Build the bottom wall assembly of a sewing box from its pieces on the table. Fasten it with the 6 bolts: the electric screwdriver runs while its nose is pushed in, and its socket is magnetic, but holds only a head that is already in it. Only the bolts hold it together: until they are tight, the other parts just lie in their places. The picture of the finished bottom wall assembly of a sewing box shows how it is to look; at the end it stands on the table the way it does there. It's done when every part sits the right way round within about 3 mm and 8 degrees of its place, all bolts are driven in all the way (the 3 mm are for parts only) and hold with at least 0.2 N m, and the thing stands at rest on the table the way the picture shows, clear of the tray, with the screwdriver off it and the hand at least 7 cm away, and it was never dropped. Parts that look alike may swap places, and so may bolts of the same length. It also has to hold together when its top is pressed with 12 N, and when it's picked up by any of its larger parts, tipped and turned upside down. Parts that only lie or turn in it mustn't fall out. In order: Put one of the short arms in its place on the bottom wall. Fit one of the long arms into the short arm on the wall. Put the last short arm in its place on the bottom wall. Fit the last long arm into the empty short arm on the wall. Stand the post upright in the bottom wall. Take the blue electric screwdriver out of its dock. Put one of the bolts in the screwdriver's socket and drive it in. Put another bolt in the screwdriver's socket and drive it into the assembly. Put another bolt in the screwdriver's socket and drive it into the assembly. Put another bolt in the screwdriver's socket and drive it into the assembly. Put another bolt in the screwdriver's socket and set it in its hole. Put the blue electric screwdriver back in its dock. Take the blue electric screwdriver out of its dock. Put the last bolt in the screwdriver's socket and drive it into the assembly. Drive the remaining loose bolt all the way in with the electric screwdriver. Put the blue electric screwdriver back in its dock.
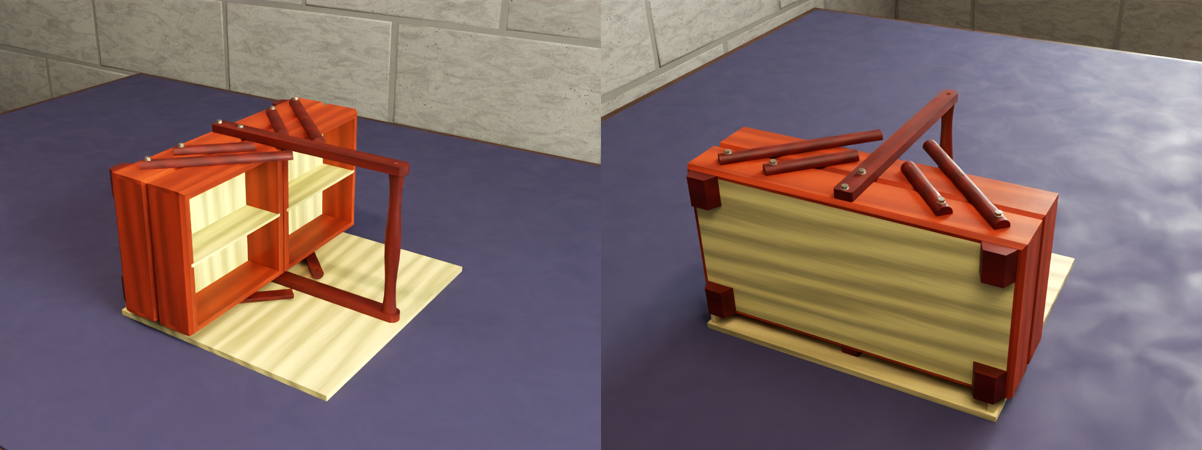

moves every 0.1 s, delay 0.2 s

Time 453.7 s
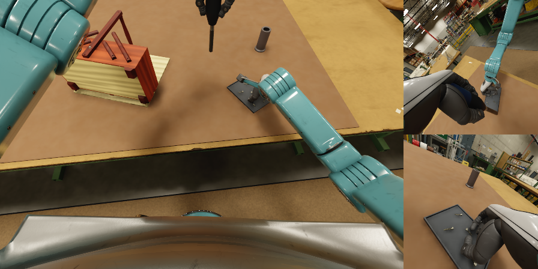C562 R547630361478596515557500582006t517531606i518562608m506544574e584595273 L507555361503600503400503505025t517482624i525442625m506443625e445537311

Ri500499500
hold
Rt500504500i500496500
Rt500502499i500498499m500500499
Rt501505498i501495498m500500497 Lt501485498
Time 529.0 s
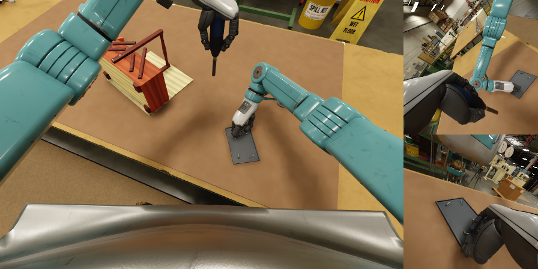C562 R538650332516597479419500441004t518533606i518560607m507543574e565578298 L510575358503600505400503500025t518482624i525442625m506443625e440554311

R496503495i499502501
Rt498499501
R500504498
R502504500i499502502
R503503501
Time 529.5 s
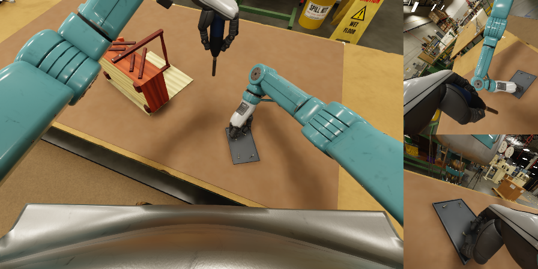C562 R536650331516597479419501441005t518532606i518561607m507543574e567579296 L510575358503600505400503500025t518482624i525442625m506443625e440554311

R504503501t498499502
R504504501t499499502
hold
R503504500t500498502
Ri500500501
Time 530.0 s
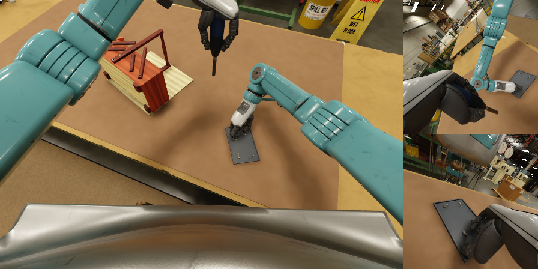C562 R537650331515597479419500441004t517534606i518563608m507544574e566579297 L510575358503600505400503500025t518482624i525442625m506443625e440554311

Rt500497502
Ri500499501 Li498507497
Rt500496502
R502504499e493509494
hold
Rt500496501i499500500
hold
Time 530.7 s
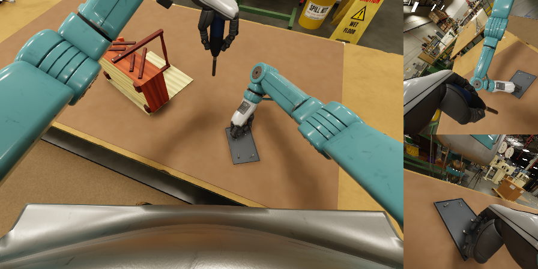C562 R537650332515597479419500441005t517533607i518561608m507543574e565579297 L510575358503600505400503500025t518482624i524441625m506443625e440554311

Rt500502501i500499500
Rt500502499i500497499
Rt501505498i501494498m500500497
Rt501506497i501493497
Rm500500497 Lt499485498
Rt500504499i500497499m500500497
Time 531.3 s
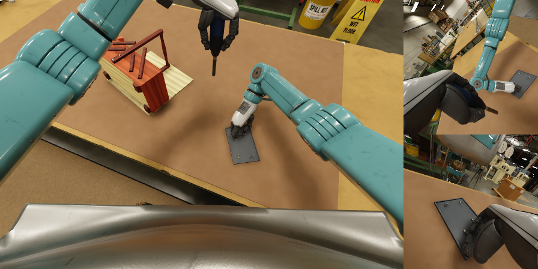C562 R537650332515597479419500441000t518537604i519556606m507543571e564580296 L510575358503600505400503500025t518482624i524441625m506443625e440554311

Rt500503500i500498500m500500497
Rt500503500i500497500m500500497
Rm500500497
Rt500504499i501496499m500500497
Rm500500497
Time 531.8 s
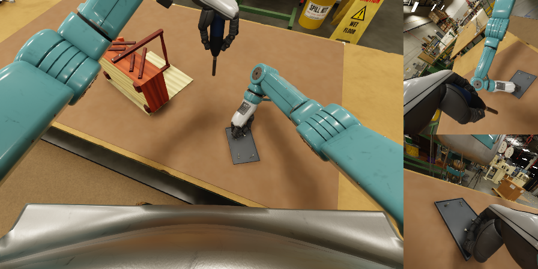C562 R537651331515597479419500441000t518540604i519553605m507544567e564581296 L510575358503600505400503500025t518482625i524441625m506443625e440554311

Ri501496499
Rt500505498m500501498
hold
Ri500496498m500501499
hold
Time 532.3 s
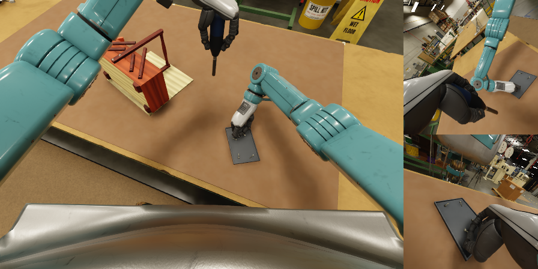C562 R537650331515597479419500441000t519540605i520553606m507544563e564580296 L510575358503600505400503500025t518482625i524441625m506443625e440554311

hold
Lt500485497
R500500500
R500498500
R501494500
R501491499
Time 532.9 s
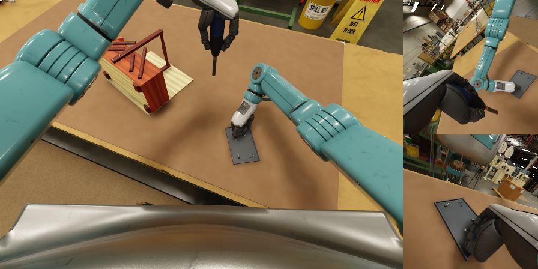C562 R537650331516597479419500441000t518540605i519553606m507545563e564581296 L510575358503600505400503500025t518482624i524441625m506443625e440554310

R500489499
R500489500
R500491500
R500494500e507497501
R500496499
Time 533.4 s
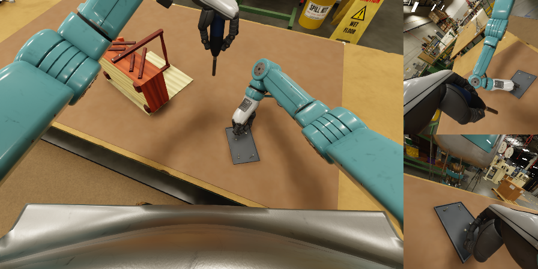C562 R537645331516597479419500441000t518540605i519553606m507545563e567582295 L510575358503600505400503500025t518482624i524441625m506443625e440554311

R500498500
hold
hold
hold
hold
